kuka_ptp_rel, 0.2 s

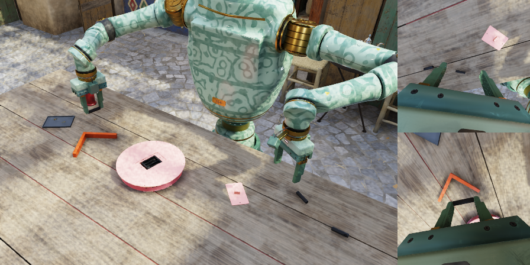R joints 61 60 -54 105 114 -120 4, 466 -343 153, 0 0 -100, -97 25 0, 48. L joints 113 79 -115 123 115 -95 42, 383 371 171, 1 0 -100, -50 -87 -1, 78. Torso joints 309. Base. Camera 1130 576 836, -66 -45 -60, -57 82 1

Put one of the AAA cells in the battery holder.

R: PTP_REL {A1 0.15, A2 -0.88, A3 -0.62, A4 0.46, A5 -0.39, A6 -0.03, A7 1.30}
R: GRIP(37.6)
L: PTP_REL {A1 -0.01, A2 0.01, A3 0.00, A4 -0.04, A5 0.00, A6 0.02, A7 -0.06}
